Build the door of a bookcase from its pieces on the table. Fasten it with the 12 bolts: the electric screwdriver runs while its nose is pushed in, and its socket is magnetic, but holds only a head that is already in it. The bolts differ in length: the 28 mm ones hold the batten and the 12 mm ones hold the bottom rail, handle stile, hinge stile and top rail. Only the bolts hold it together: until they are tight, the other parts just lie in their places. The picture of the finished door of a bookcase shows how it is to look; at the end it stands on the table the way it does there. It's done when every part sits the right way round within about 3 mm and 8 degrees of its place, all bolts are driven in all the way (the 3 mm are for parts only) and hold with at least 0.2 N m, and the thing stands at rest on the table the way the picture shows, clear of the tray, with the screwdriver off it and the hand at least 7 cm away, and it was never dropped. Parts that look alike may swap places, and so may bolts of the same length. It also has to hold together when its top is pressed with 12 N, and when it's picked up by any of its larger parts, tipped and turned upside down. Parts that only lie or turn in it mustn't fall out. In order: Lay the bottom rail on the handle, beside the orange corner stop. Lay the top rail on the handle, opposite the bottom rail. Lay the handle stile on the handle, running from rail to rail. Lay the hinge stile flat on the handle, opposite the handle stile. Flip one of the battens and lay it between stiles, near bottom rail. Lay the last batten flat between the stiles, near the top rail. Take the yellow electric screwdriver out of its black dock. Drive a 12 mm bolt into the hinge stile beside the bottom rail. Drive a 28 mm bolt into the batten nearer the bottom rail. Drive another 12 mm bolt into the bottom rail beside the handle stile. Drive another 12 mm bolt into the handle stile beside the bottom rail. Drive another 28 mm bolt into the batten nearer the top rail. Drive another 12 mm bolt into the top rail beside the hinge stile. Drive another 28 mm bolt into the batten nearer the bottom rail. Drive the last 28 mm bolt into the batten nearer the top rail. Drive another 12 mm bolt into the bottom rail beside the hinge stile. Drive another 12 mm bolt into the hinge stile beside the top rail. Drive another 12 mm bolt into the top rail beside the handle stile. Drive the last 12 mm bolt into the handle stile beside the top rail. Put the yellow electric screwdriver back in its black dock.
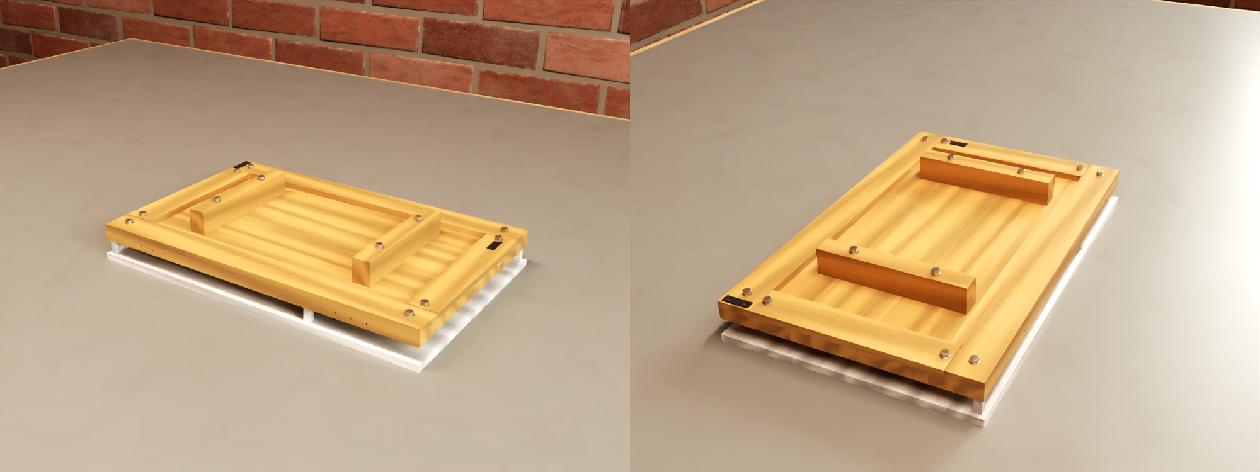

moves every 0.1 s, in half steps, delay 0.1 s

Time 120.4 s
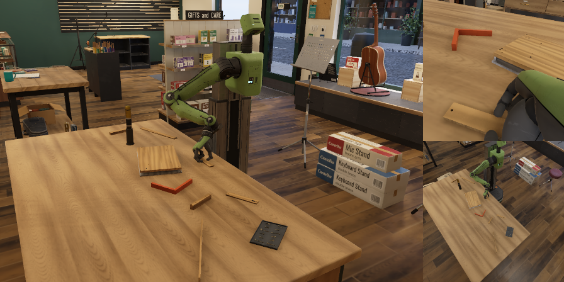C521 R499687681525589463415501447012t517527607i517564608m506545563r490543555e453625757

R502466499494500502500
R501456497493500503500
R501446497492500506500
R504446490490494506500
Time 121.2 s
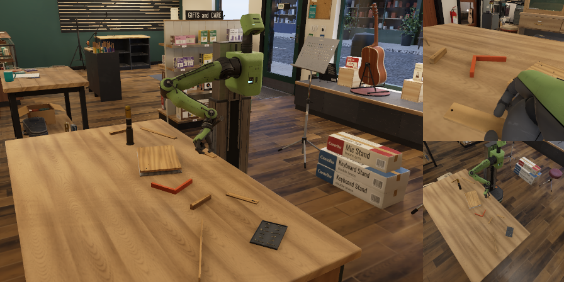C521 R501674673527586457424492435012t518527607i517564608m506545563r490543555e449604742

R515498437499462503500
R512496439497462503500
R509494442497462503500
R506492446499462503500
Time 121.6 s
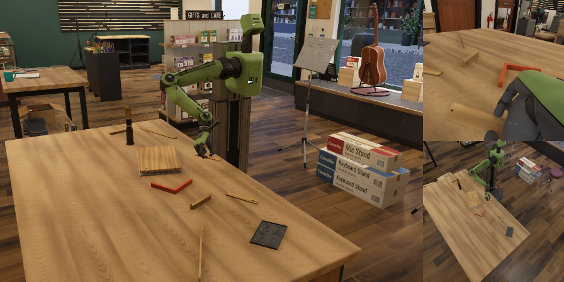C521 R504673660536587465445489417012t518527607i517564608m506545563r490543555e450596735

R503490449499462503500
R499488455499462503500
R497486460501462502500
R492484464502462504500
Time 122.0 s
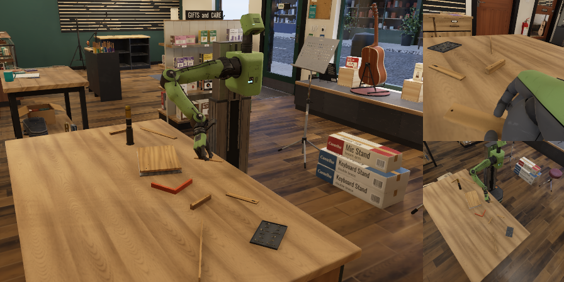C521 R505671651542587476470488405012t518527607i517564608m506545563r490543555e452590730

R487484469503464503500
R485480474503464503500
R479478481503464503500
R472476485504464500500
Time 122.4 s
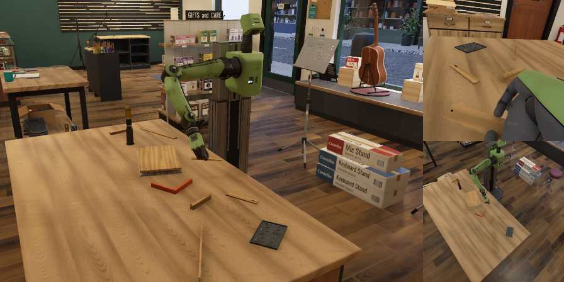C521 R502668645545589490497490401012t518527607i517564608m506545563r490543555e455584725

R466474490506464500500
R464472496507466501500
R458470502507468501500
R451468507507470501500
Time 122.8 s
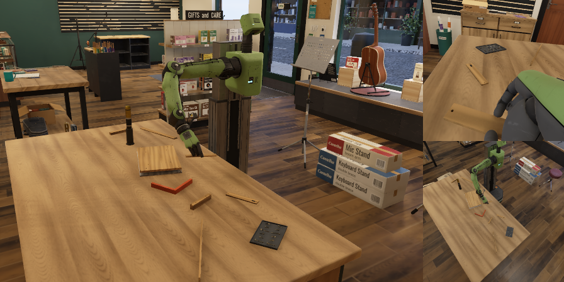C521 R494662644545589505522494403012t518527607i517564608m506545563r490543555e457579722

R444466512509472501500
R438462517509474501500
R429456523508476499500
R422450526508480499500
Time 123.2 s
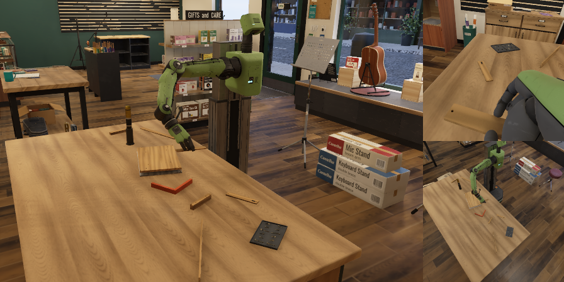C521 R482655647543589518541499409012t518527607i517564608m506545563r490543555e459577720

R417446525509486501500
R416442522509494501500t499505497
R417440513507506501500
R419438503507518501500
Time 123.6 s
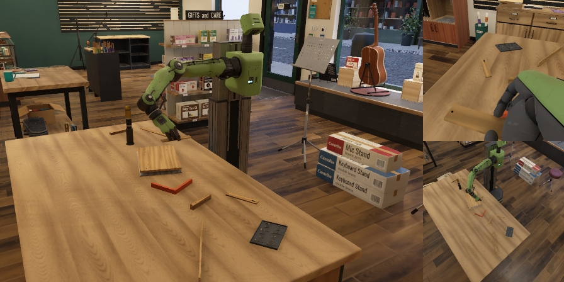C521 R464643651541587526547504412012t517528607i517564608m506545563r490543555e460577719

R429442495506526504500
R443450489503526503500
R461464488501524502500
R474476489501518502500
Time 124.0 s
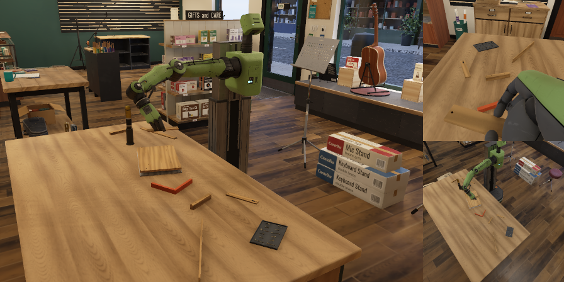C521 R450632650544587521532507405012t517528607i517564608m506545563r490543555e460577719

R487488495
hold
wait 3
R500502500
R500512500e500512500
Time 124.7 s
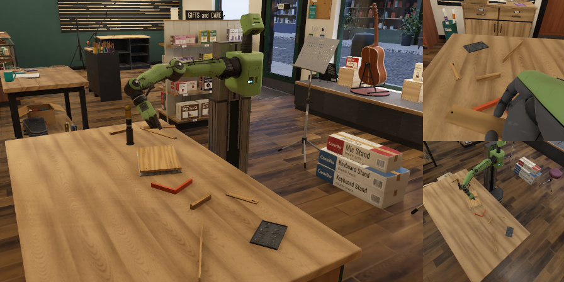C521 R448630648544587519526508404012t517528607i517564608m506545563r490543555e460576718

R500528500e500530500
R500544500e500546500
R500552500e500554500
R500556500e500558500
